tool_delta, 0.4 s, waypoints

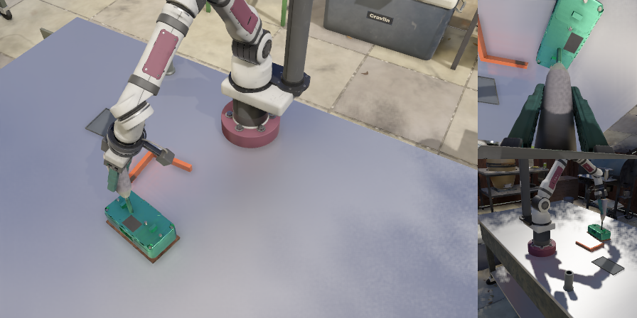R -266 748 570, -33 94 12, -36 0 -93, 38. Camera 936, -1 77 64, 100 1 0

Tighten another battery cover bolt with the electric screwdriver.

R510504497502495499490
